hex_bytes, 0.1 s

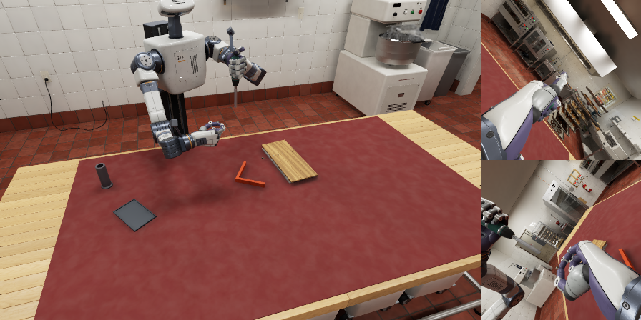R -90 584 1048, 42 -9 90, 90 -1 -43, 0, tips 18 41 106, 19 54 107, 7 45 63, -11 43 56, -22 41 51. L -53 341 1034, -53 -5 -85, -85 6 52, 0, tips 66 -95 79, 22 -44 77, 5 -42 76, -11 -39 75, -29 -45 76. Base. Camera 833, 0 59 81, 100 0 0

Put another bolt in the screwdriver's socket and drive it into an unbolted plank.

76786D87A86E85380BFFF800800800800800800800800800800800800800800800800800800800800800FFF800800800800800800800800800800800800800800800800800800
